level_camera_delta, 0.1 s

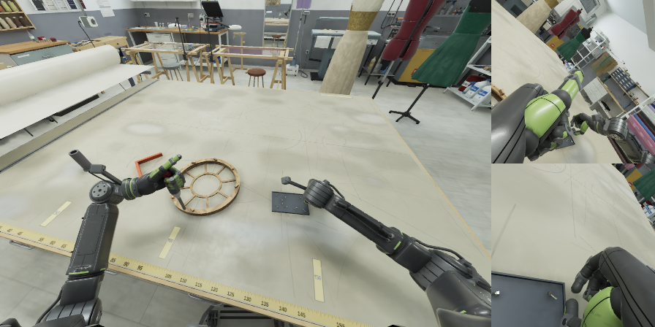R 256 580 377, 4 100 6, 51 -7 85, 1, tips 18 35 106, 18 59 108, 7 43 74, -10 40 66, -21 39 60. L -178 383 298, 93 2 -37, -37 4 -93, 0, tips 65 -95 79, 22 -34 67, 5 -32 68, -11 -32 68, -29 -45 76. Base. Head 0 45. Camera 1365, 0 71 71, 100 0 0

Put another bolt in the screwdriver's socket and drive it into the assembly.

R500500500500500500501t500500500i500500500m500500500r500500500l500500500 L500505500500500501500t499499500i500497495m500496494r500497495l500500498 B500500500
